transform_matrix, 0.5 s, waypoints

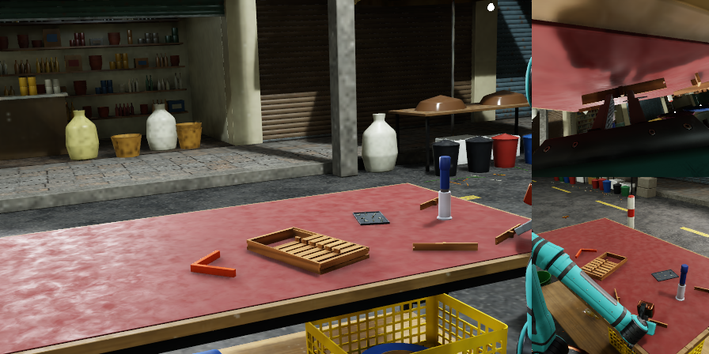R 387 -326 30, 79 22 -58, -27 96 0, 24. Base. Camera -666 1140 532, 85 -50 -19, -52 -85 -5
matrix: -0.554 -0.270 0.787 0.387 -0.154 0.963 0.222 -0.326 -0.818 0.001 -0.575 0.030; gripper: 0.024
base: 0.000 0.000 0.000

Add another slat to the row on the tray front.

matrix: -0.555 -0.271 0.787 0.404 -0.154 0.963 0.222 -0.320 -0.818 0.002 -0.576 0.018
